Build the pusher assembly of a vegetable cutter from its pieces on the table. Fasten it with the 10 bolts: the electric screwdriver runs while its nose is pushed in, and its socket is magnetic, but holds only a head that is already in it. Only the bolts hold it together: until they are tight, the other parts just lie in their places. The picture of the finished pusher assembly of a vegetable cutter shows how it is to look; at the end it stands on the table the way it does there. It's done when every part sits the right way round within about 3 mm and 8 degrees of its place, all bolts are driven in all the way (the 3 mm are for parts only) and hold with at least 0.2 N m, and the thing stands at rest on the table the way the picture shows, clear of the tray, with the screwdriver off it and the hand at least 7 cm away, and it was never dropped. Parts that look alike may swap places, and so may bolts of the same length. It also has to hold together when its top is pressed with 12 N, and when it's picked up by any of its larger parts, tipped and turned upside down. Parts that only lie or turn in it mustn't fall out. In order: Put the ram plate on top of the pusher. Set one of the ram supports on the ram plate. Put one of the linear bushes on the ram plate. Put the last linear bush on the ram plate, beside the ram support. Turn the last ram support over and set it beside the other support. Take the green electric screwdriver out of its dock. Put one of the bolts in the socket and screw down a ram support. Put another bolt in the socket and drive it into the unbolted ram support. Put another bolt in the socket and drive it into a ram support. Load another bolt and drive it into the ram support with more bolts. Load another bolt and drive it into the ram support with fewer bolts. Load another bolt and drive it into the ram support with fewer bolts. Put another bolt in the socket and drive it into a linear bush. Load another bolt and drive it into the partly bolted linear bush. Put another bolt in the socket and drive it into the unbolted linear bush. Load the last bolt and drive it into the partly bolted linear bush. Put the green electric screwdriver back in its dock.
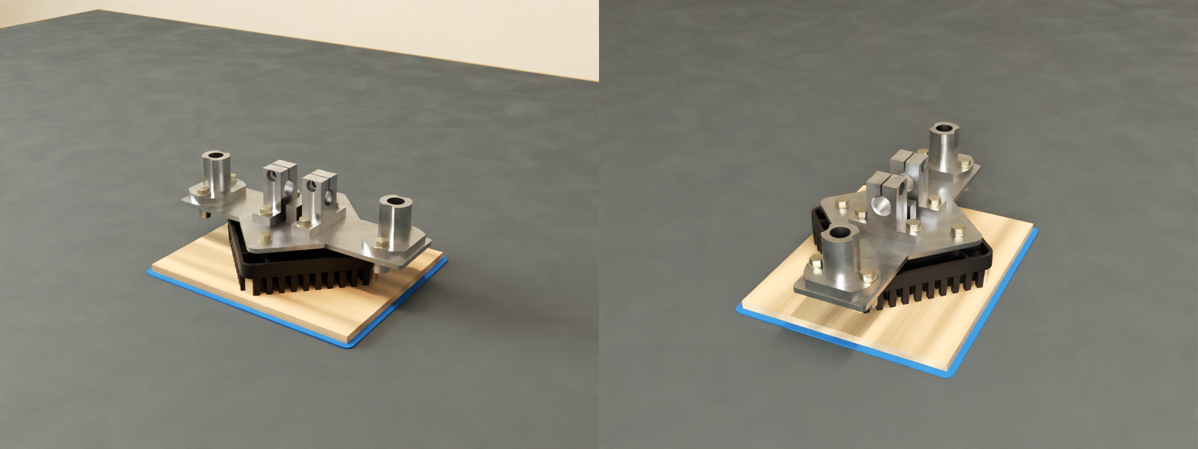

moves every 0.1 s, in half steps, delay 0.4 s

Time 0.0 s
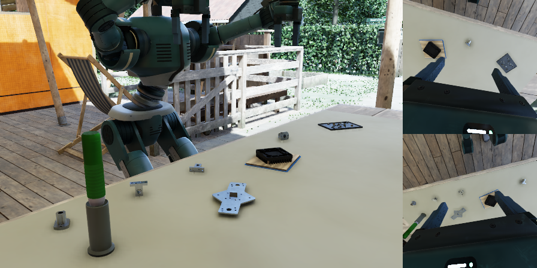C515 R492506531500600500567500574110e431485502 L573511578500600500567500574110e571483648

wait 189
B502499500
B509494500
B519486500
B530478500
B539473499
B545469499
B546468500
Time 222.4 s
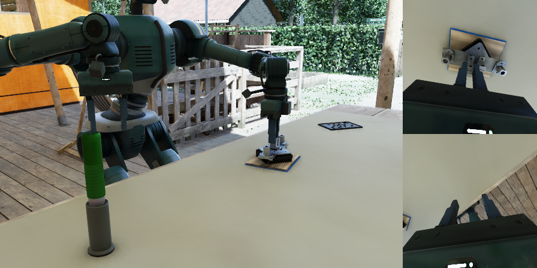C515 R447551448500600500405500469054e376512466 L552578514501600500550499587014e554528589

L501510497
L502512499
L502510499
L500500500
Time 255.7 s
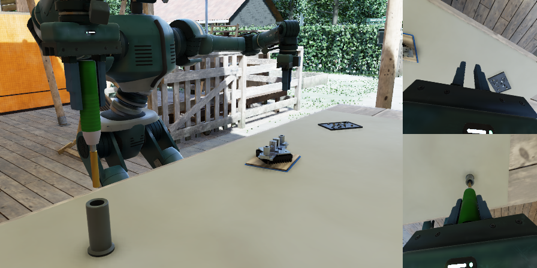C515 R453528398500600500433500426031e418497460 L578551593500600500550500587021e552512662

B515531500
B516533500
B517535500
B517536500
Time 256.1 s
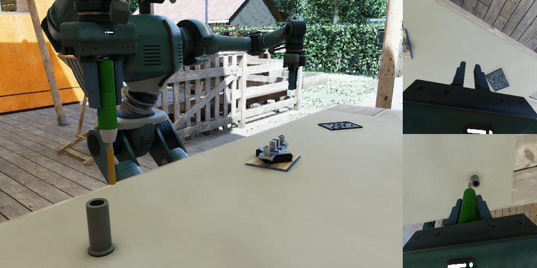C515 R461528401500600500433500426031e424497463 L586551596501600500550500587021e559512665

B516535500
B515533500
B514530500
B512526500
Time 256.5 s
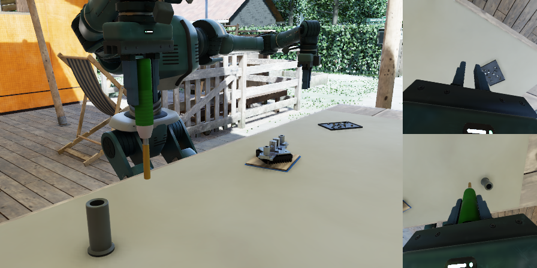C515 R476528407500600500433500426031e439497468 L601551603500600500550500587021e573512671

B510521500
B507515500
B504509500
hold
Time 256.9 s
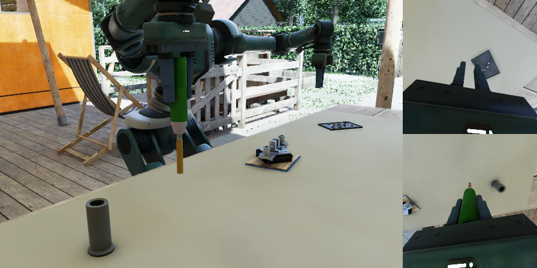C515 R490528413500600500433500426031e453497475 L615551609500600500550500587021e588512677

hold
hold
hold
hold
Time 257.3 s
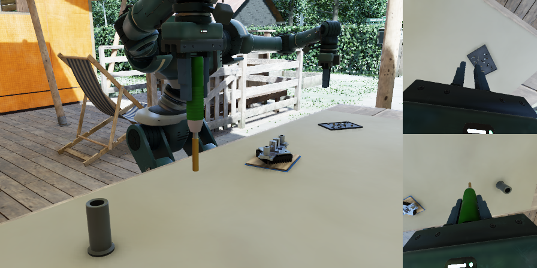C515 R496528416500600500433500426031e460497478 L621551611500600500550500587021e595512680

hold
hold
hold
hold
hold
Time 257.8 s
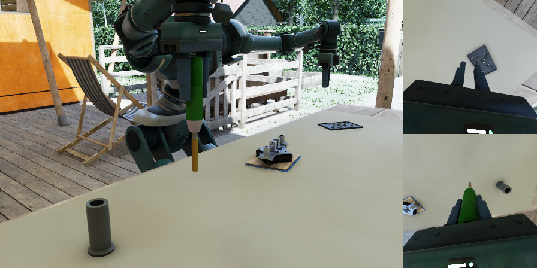C515 R495528415500600500433500426031e460497478 L621551611500600500550500587021e595512680

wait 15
L500500500500500500503
R504498507 L503502501500496500500
R506498517 L505504502500488500494
R516496535 L508510507500474500500
R525494557 L510514511500462500491
R533496577e452512498 L515518512500450500500
R538498588e451498501 L518520513500442500500
R539498593e462484504 L521522514500438500500e496504506
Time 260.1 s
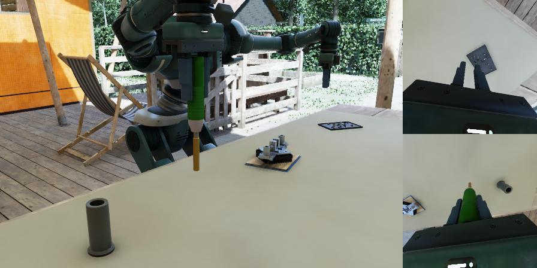C515 R496528417500600499433500426031e458498477 L621551611500600500546500589021e595512680

R539498593e471478506 L519522515500436500500
R539496593 L519522515498436501500
R539490594e493484504 L521518514498436501500
R539494597e497478504 L520522517500436500500
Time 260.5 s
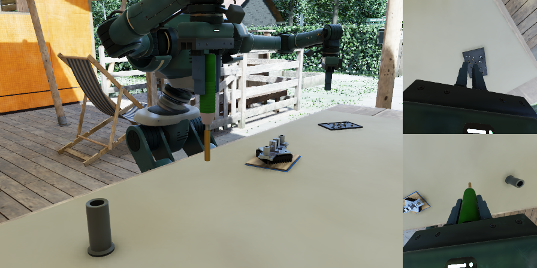C515 R503527432500600499433499426031e449501477 L624555613500600500513500599012e594511681

R540494596 L519520515500436500500
R542494595 L517516516500436500500
R543498593 L518516518500436500500
R543498593 L518514518500436500500
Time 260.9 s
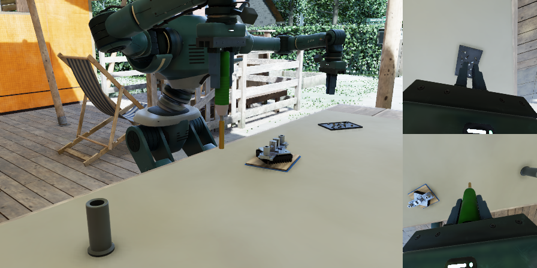C515 R511527451500600499433499425031e445497478 L628560617500600500467500594012e593513682

R543500593 L520514517500436500500
R542502591e541486501 L519514515500438500500
R541502589 L518512513500438500500
R539498593 L517518516500436500500
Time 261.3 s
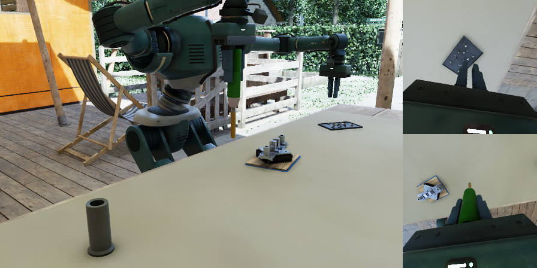C515 R519527471500600499433499426031e448495478 L632563620500600500427500569012e593513683

R539498597 L518526518500436500500
R538494595 L518530518502442499500
R539492593 L516532514502448499500
R539494590e566478523 L512526510500462500500
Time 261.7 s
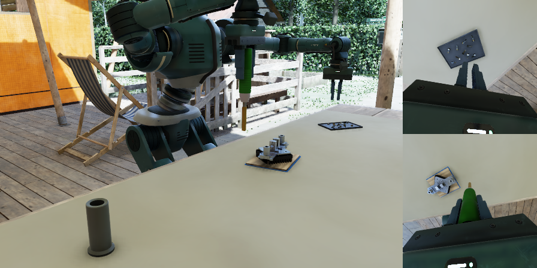C515 R528527491500600499433499426031e457493478 L636566623499600500404499529012e592513684

R538498588 L506518508500474500500
R537500589 L503510505500486500500
R537502589
R538502591
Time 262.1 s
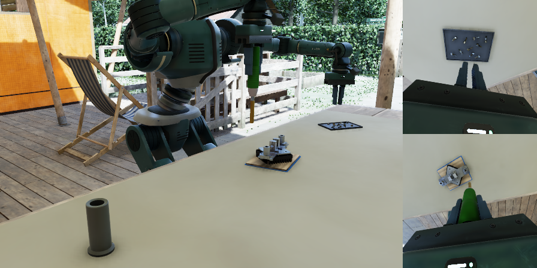C515 R536527511500600499433499426031e470490480 L640572627500600501401500486012e592514684

R539504593 L500500500
R536504587
R530504577
R523504558
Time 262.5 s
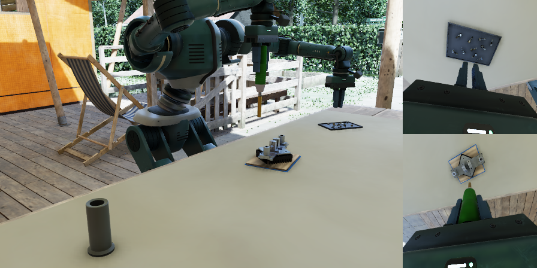C515 R544527530500600499433499426031e484486487 L641575628499600501404500473012e592515684

R514504540
R508502520
hold
R501498502
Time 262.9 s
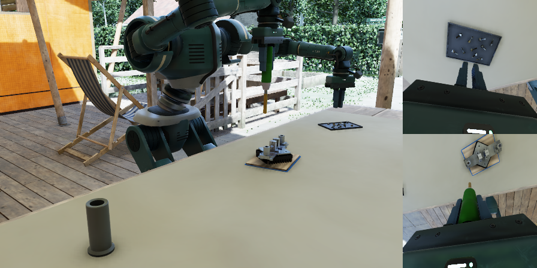C515 R551528548500600499433499426031e499484496 L641575628499600501404500473012e592515684

hold
hold
hold
hold
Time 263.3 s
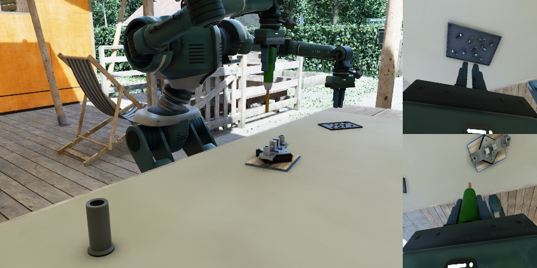C515 R554529554500600499433500426031e502484500 L641575628499600500404500473012e592515684

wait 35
L504502498500506500500
L509504495500514500500
L519510493500530500500
L530514489500548500500
L540518486500564500500
L545522483499574498500
L544522484499576498500
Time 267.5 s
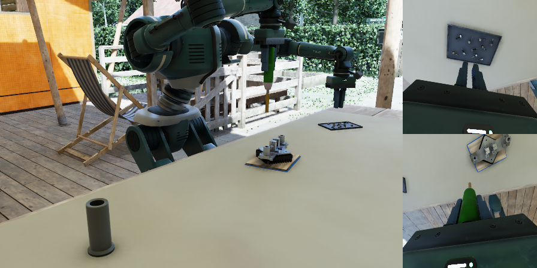C515 R554529554500600499433500426031e502484500 L642575628499600501402500478012e593515683

L539520484500570500500
L530514489500554500500
L521508494500536500500
L512504496499518498500
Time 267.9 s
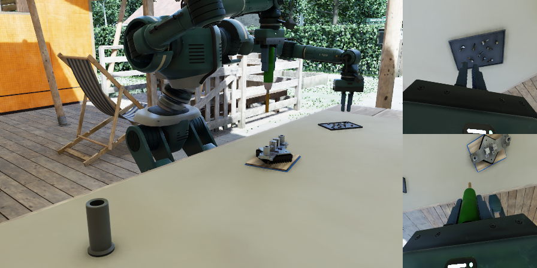C515 R554529554500600499433500426031e502484500 L650579625499600500402499521012e596519676

L505502497
L502502499500502500500
L500500500
hold
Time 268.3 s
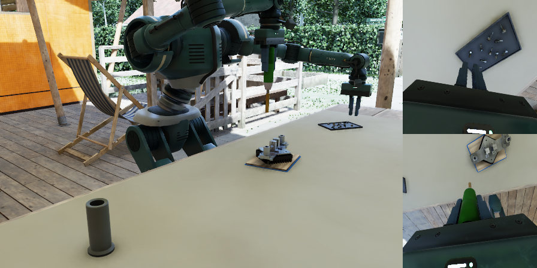C515 R554529554500600499433500426031e502484500 L657582622499600500419499558012e599521669

hold
hold
hold
hold
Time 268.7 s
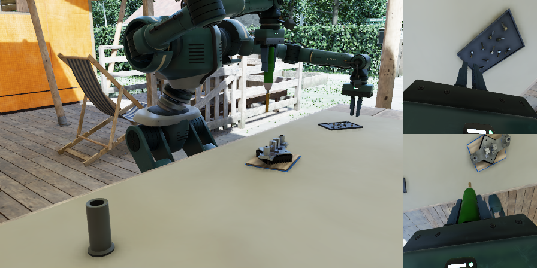C515 R554529554500600500433500426031e502484500 L657583622499600500421499561012e599522669

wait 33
L500502500
L499504498500498500500
L496508497500496500500
L494510496500496500500
L494510496500496500500
L495510496500496500500
L495510496500496500500
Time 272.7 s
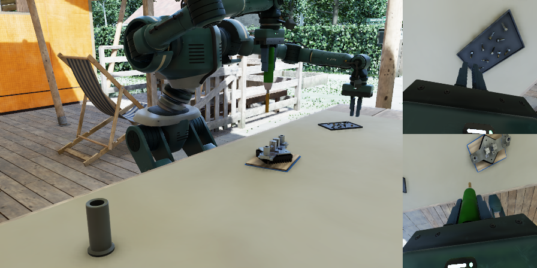C515 R554529554500600500433500426031e502484500 L657583622499600500420499560012e599522669

L495512494500494500500e500496500
L495512496
L497510499
L500512500
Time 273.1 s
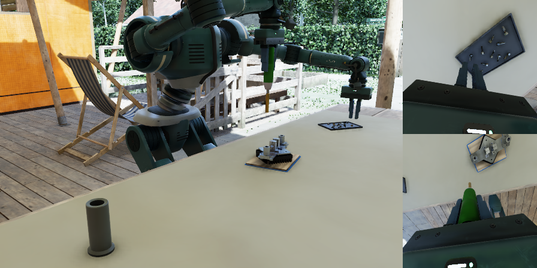C515 R554529554500600499433500426031e502484500 L656586621499600500418499557012e599522669

L500512500
L500510500
L500510500
L500510500
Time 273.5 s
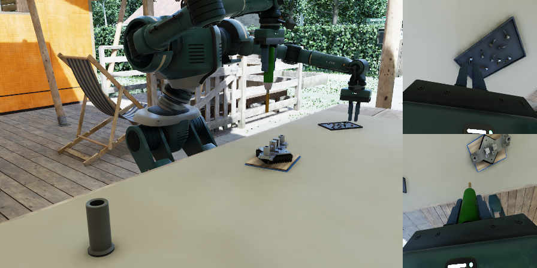C515 R554529554500600499433500426031e502484500 L655588620499600500417499555012e599522669

L500512500
L500512500
L498510501
L498508501
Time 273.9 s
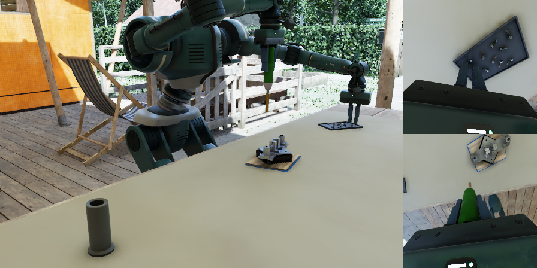C515 R554529554500600499433500426031e502484500 L655590620499600500417499556012e599523668

L500506500
L502504499
hold
R500498500
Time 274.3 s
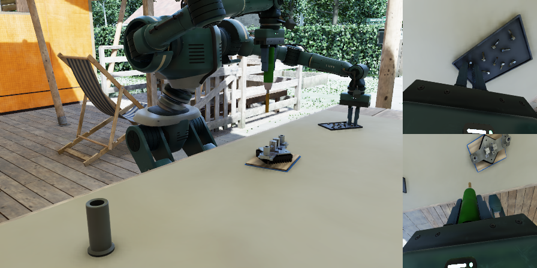C515 R554529554500600500433500426031e502484500 L655593620499600500417499556012e599524668

L500502500500500500489
hold
hold
hold
hold
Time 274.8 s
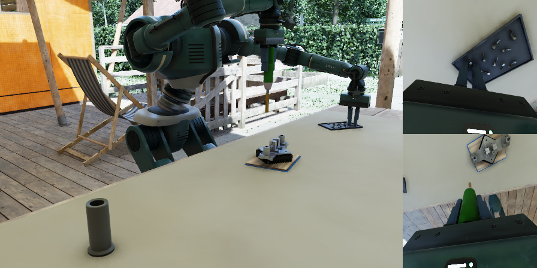C515 R553529554500600500433500426031e502484500 L655593620499600500417499555011e599524668

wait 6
L500496500
R501500497 L500488500
L491472496496500502500
L478460487494500505500
L459454472488500511500
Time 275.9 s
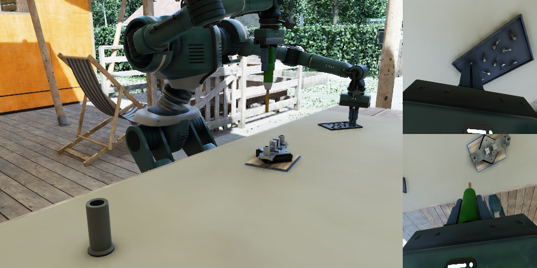C515 R553529554500600500433500426031e502484500 L655593620499600500417499555003e599524668

R500498500 L440454457481502516500
L423458452476502519500
L412464446473502523500
L406474445472504524500
